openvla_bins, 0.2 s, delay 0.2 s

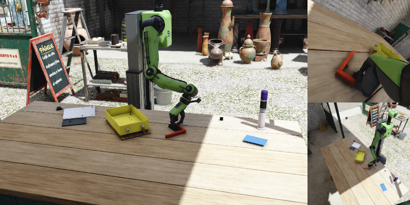R 138 136 1851, 3 93 36, -88 19 -43, 0, tips 18 41 105, 19 53 107, 7 44 66, -10 41 59. Base. Camera 1590, -3 -93 -37

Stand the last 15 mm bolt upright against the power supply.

128 130 129 128 128 128 0 128 128 128 128 128 128 128 128 128 128 128 128 128 128 128
